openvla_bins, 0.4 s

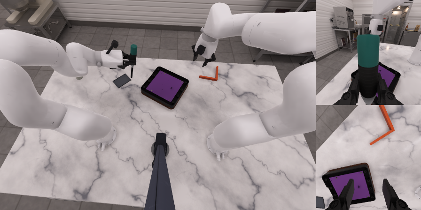R 247 -261 760, 0 44 90, 71 63 -31, 60. L -148 -251 726, 95 -6 29, 20 86 -48, 34. Camera 787, 0 -44 -90

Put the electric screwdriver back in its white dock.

152 130 142 128 128 128 171 60 116 123 126 90 96 0
